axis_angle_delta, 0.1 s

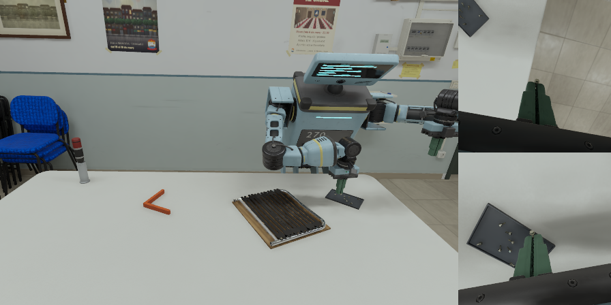R 379 -9 65, -1 -1 -100, 15 -99 0, 2. L 438 300 275, 0 0 -100, 0 100 0, 2. Base. Camera 1378 -530 654, -92 3 -38, 2 100 2

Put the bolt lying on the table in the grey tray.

right position: -1.0 4.4 -0.8; rotation: 0.00 0.00 1.00 6.5; gripper: 0.0
left position: 0.0 0.0 0.0; gripper: 0.0
base: 0.0 0.0 0.0
